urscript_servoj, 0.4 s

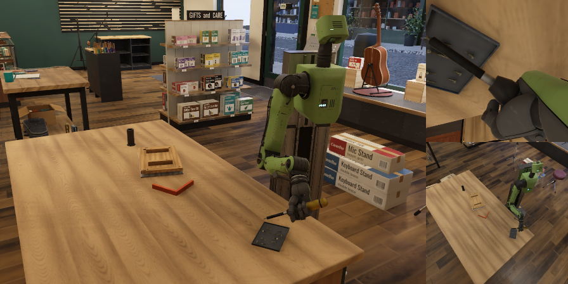R joints 7 15 108 -59 -132, 595 -311 96, 87 -49 0, 21 37 -90, 0, tips 35 64 102, 20 38 68, 5 36 68, -9 34 62. Torso joints 647. Base. Camera 1602 -786 750, -92 17 -34, 18 98 1
servoj([0.1263, 0.2594, 1.8786, -1.0360, -2.3006])
rq_move(255)
set_thumb([0.035, 0.064, 0.102])
set_index([0.020, 0.038, 0.068])
set_middle([0.005, 0.036, 0.068])
set_ring([-0.009, 0.034, 0.062])
set_torso([0.647])
set_base([0.000, 0.000, 0.0000])

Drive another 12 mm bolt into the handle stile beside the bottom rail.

servoj([0.1161, 0.4322, 1.9326, -0.9269, -2.0204])
set_thumb([0.035, 0.065, 0.102])
set_index([0.021, 0.046, 0.057])
set_middle([0.005, 0.044, 0.060])
set_ring([-0.010, 0.041, 0.054])
